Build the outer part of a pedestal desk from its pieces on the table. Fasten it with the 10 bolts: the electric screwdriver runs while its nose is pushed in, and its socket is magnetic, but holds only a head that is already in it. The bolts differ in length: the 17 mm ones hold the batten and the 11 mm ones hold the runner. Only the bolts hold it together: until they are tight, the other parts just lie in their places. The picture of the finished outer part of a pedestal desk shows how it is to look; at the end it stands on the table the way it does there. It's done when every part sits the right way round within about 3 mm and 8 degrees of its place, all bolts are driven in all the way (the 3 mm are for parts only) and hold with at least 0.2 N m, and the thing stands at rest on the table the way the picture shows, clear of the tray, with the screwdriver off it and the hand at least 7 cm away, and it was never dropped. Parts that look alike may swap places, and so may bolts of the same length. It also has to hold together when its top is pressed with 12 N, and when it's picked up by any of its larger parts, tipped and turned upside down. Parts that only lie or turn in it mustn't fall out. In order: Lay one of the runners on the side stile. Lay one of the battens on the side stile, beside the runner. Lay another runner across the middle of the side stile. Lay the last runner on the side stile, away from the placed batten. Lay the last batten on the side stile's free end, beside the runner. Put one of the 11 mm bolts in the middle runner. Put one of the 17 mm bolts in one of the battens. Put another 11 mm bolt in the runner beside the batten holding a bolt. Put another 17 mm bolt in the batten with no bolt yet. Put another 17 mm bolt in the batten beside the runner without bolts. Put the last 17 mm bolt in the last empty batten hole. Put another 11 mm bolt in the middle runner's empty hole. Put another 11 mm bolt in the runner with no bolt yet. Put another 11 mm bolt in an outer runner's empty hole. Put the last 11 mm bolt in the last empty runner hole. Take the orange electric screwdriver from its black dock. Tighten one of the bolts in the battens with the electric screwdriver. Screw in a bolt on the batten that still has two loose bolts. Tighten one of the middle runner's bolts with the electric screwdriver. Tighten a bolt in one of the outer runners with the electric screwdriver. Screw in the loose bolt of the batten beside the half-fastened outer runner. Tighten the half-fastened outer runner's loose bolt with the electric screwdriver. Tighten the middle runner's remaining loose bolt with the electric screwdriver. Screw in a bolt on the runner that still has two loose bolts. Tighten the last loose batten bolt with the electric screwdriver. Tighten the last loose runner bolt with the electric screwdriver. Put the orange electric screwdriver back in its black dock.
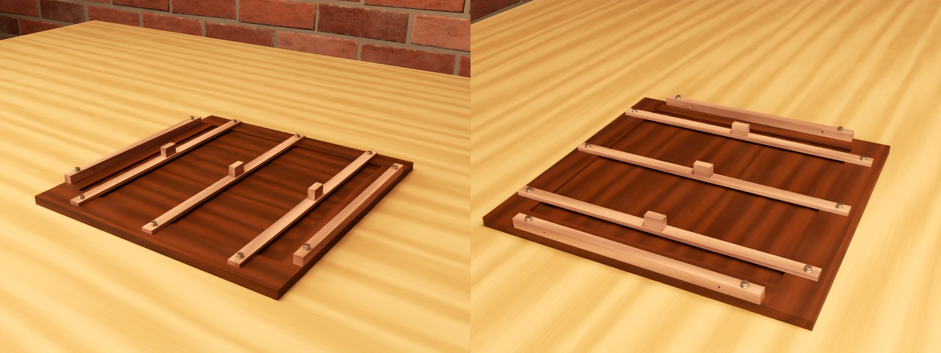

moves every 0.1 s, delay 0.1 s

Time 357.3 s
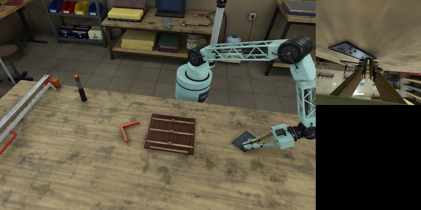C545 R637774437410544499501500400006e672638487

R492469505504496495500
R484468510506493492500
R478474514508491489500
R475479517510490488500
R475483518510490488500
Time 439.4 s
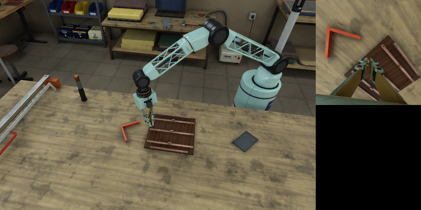C545 R486766475513599490587494550006e575634522

hold
R501502499
hold
hold
hold
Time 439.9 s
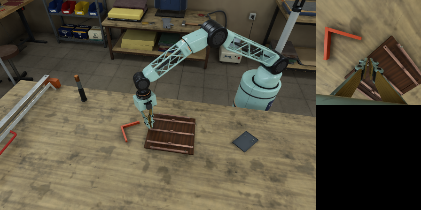C545 R485770475511599489587496549006e575634522

hold
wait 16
R501501501
R501502502499499501500
R501504502
R501504501499500501500
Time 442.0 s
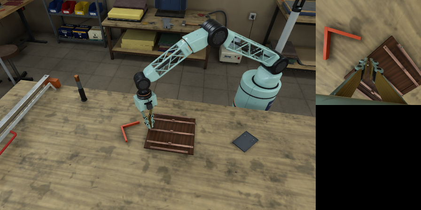C545 R486771476510599488587497550006e575633523

R500506500
R500506500
R500508500
R500508500
R500507500
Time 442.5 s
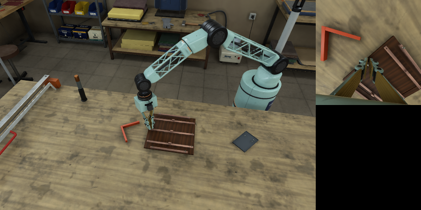C545 R486774475510599487587498550007e574634523

R500508500
R501506500
R501504500
R501503500
hold
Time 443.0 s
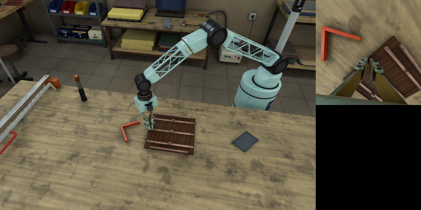C545 R485774475510599487587498550006e574634523

hold
hold
hold
hold
hold
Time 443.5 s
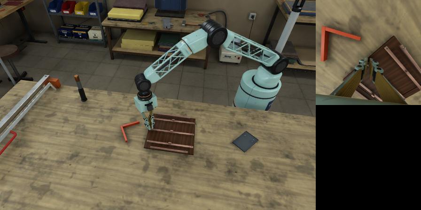C545 R485774475510599487587498550006e574634523

hold
hold
hold
hold
hold
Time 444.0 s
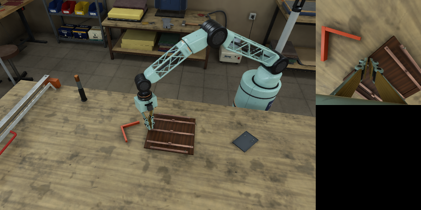C545 R485774475510599487587498550006e574634523

hold
hold
hold
hold
hold
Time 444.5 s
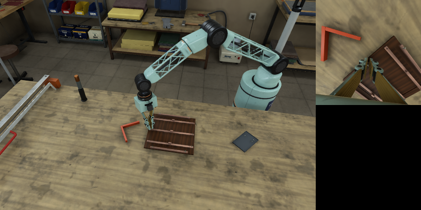C545 R485774475510599487587498550006e574634523

hold
hold
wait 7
R501503500502500500500
R502503500503500500500
R502503500503500500500
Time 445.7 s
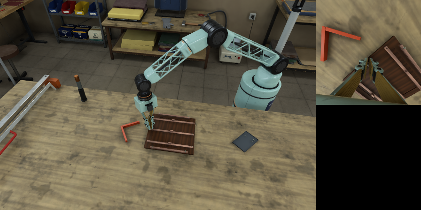C545 R486774475509599489587497550006e575634522

hold
hold
R501503501500500499500
hold
hold
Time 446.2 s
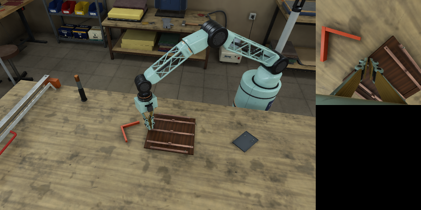C545 R486774475509599490587497549006e575635521

hold
hold
hold
hold
hold
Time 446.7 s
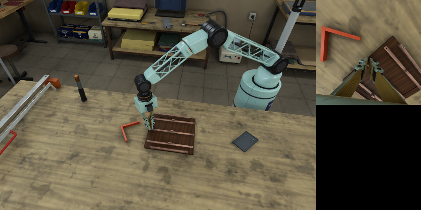C545 R486774475509599490587497549006e575635521

hold
hold
hold
hold
hold
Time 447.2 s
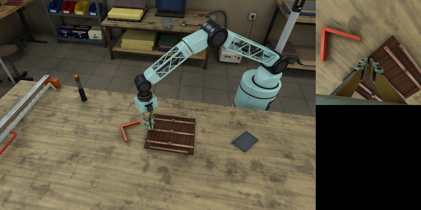C545 R486774475509599490587497549006e575635521

hold
hold
hold
hold
hold
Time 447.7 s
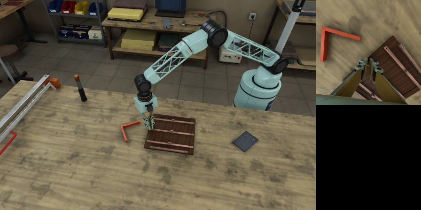C545 R486774475509599490587497549006e575635521

hold
hold
hold
hold
hold
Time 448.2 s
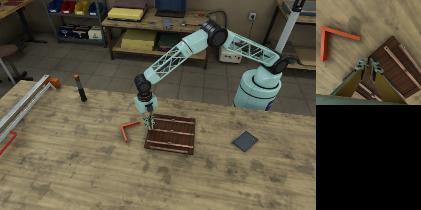C545 R486774475509599490587497549006e575635521

hold
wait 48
R502502501
R502501501501500500508
hold
R501501500
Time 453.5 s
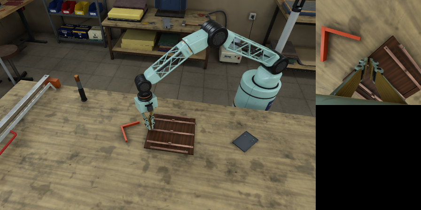C545 R486774475509599490587497549006e575634521

hold
R500500500
R500494500
R502486500500501499500
R510477500502503497500
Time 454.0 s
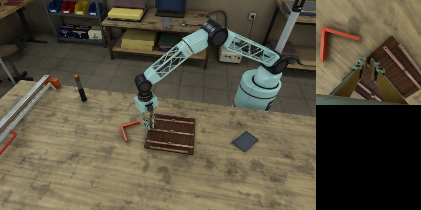C545 R486772476509599490587496549015e576633522

R519475499503507495500
R529478496505511493500
R534483496507514491500
R534490496508515489500
R532493498508515489500
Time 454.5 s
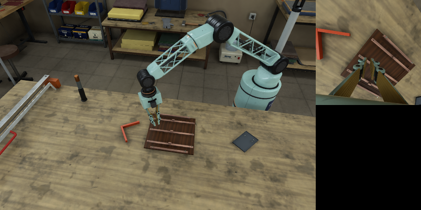C545 R499761474518598495594484531015e581626519

R533495498507515489500
R534496497507515488500
R534497497507516488500
R535498496507516488500
R537496497507515488500
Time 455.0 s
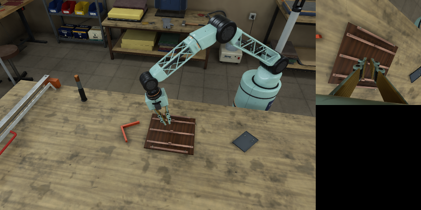C545 R517759473534594499594466501015e583625516

R537497496507515488500
R536498497507516488500
R535498497507516489500
R536498498507515489500
R537498498506515488500
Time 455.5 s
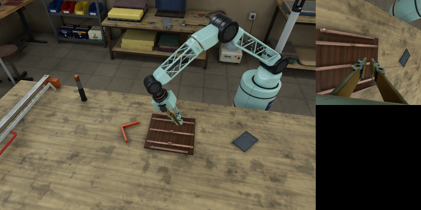C545 R536757471550587499582452469015e585623515

R536499499506516488500
R536499498507516488500
R536499496507516489500
R536500495506515489500
R536499496506515489500
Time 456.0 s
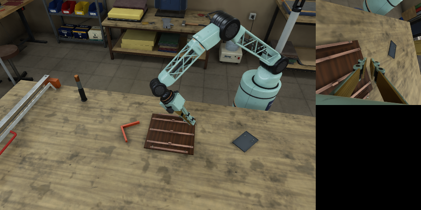C545 R553757470562578493562445444014e586621516

R536500497507516489500
R536500497507516489500
R535500497506516489500
R534500498506516489500
R534500498506516489500
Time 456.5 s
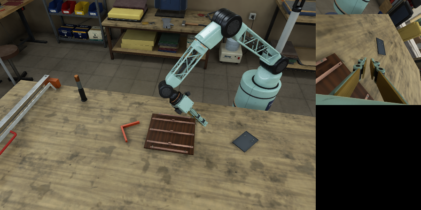C545 R574757468573566481529445422014e588616519

R534501497506516490500
R535502497507515490500
R535501497507515490500
R535501497506516489500
R535500498506516490500
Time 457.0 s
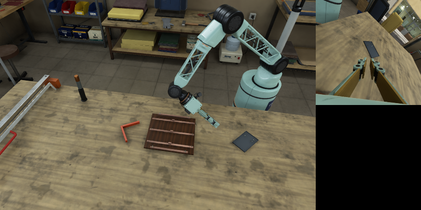C545 R593758466576556467496453412015e590613522

R534501498507516490500
R535502498507515490500
R534503498507515490500
R533503497507515490500
R532503497507515491500
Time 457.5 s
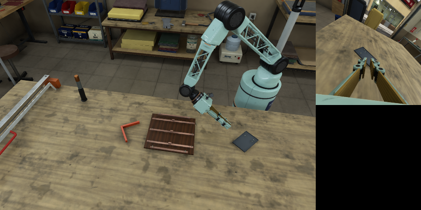C545 R612759465573547451463468413015e592610524

R532504497507516490500
R533505497507516490500
R532507498507515491500
R533508498507515491500
R534513497507514491500
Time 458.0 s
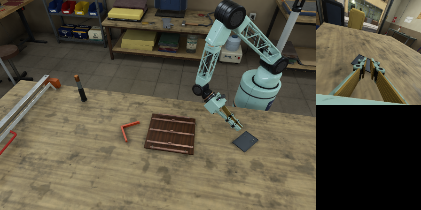C545 R627761463565543438437485424015e592609524

R531518497506512492500
R521522498504508495500
R510520500502504497500
R504515500
R501509500
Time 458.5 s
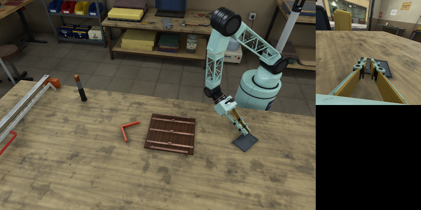C545 R640772462557540429422499437015e585620519

R500504500
hold
hold
hold
hold
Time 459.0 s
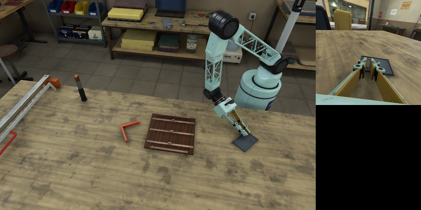C545 R640773462558541429423499437015e585620519

hold
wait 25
R500501500500499500500
R499502500500497500500
R499503500500496500500
R499505500
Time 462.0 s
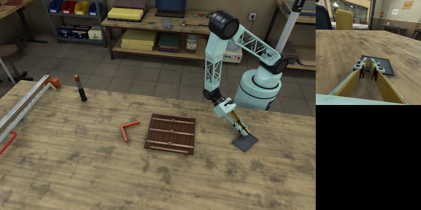C545 R640774462560541431424500435014e585621518

R499506500
R500507500
R500506500
R500505500
R500505500501500500493
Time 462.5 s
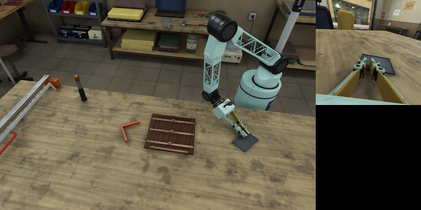C545 R640776462561540431425499434014e583624517

R500503500
R500502500
R500500500
hold
hold
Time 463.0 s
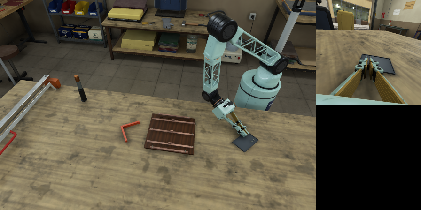C545 R640776462561540432425500433006e583624517

R500501499
hold
hold
hold
hold
R500501500
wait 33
R500500500
R500496500
R499488500501500501500
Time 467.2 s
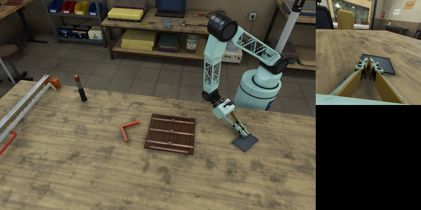C545 R640775462561541432425500434006e584623518

R496476501503500502500
R490469502505499504500
R483471504508498507500
R478476505510498509500
R473480506512498510500
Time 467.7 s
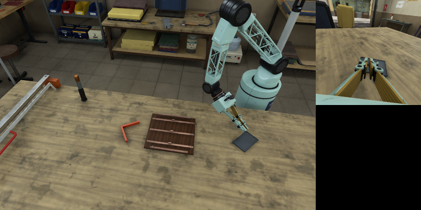C545 R633762464557554438426500432006e602599524

R467485507513497511500
R462489508513497512500
R460492509514497513500
R459494510514498514500
R459496510514498514500
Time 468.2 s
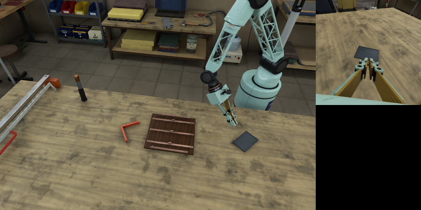C545 R614755469546577456429502429006e620583529

R459498511514498514500
R459500510514498514500
R459500510514498514500
R458501509515497515500
R459503509515497515500
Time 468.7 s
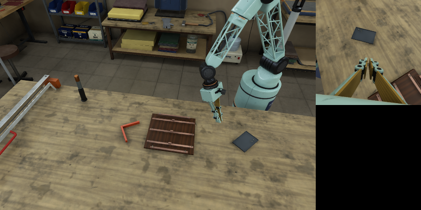C545 R594754474530592475431503427006e627579528

R459505510514498515500
R461508511514498515500
R462510511514498516500
R463514509514498516500
R465517509514498516500
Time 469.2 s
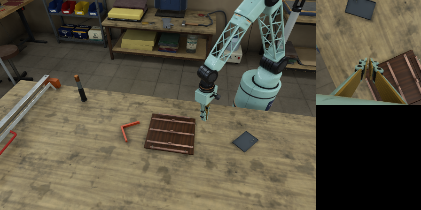C545 R571758481505600501433504425006e628581520

R473523506512498513500
R482526503508498510500
R491524501
R498517501502500504500
R500509500
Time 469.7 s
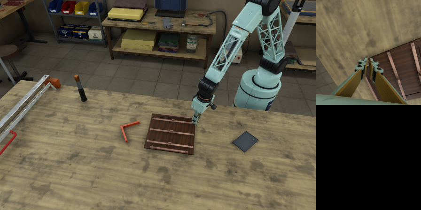C545 R562769483493599513434505425006e623588512

hold
hold
hold
hold
hold
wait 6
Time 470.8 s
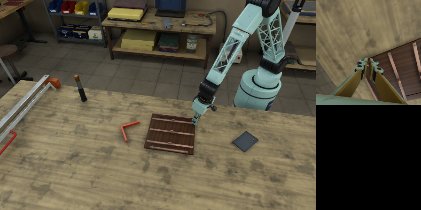C545 R562770482491599513434504425006e623589510

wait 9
R501501501499500501500
R501502502499500502500
R500503501499500502500
R500505500
R500507500
R500508500
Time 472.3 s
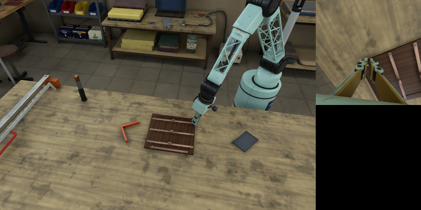C545 R562772483489599512434501425006e623589510

R500508500
R500506500
R500504500
R500503500
R500502500
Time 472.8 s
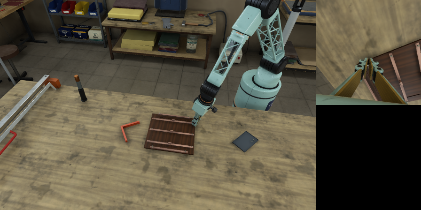C545 R562774483488599512434501425006e622590509

hold
hold
hold
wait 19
R500502500499500501500
R501502499499500503500
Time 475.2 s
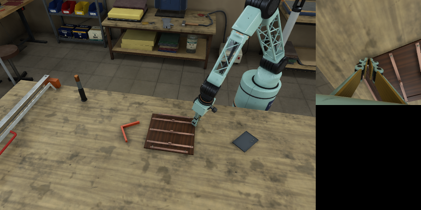C545 R562774483488599512434501425006e622590509

hold
R501502499499500501500
hold
hold
hold
